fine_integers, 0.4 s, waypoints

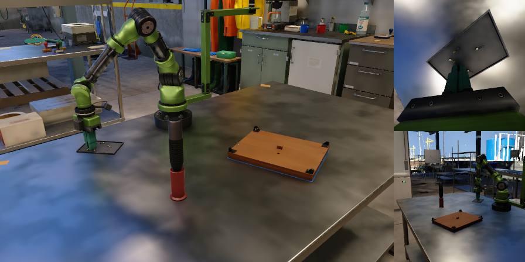R 7 -381 16, 0 0 -100, 96 26 0, 6. Camera 1079 -730 534, -71 57 -40, 63 78 -2
736,-38138,1551,-19043,-24969,-26,599

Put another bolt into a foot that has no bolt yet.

3620,-37414,4355,-16216,-26903,-21,0
